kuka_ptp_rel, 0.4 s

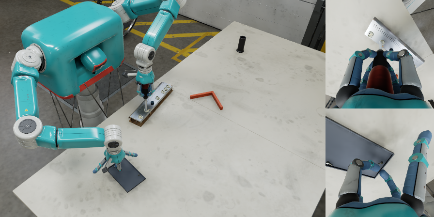R joints 63 51 -67 88 -96 84 72, 474 -248 23, -13 6 -99, -90 40 14, 5, tips 0 -9 111, 92 0 112, 0 9 111, -92 0 112. L joints 116 39 -105 112 -70 57 -95, 377 62 161, 1 -4 -100, -100 1 -1, 22, tips 0 19 121, 18 0 122, 0 -17 121, -18 0 121. Torso joints 395. Base. Camera 1098 -713 1091, -45 56 -70, 78 63 0

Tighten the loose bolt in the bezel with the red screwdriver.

R: GRIP(5.3)
L: GRIP(7.6)
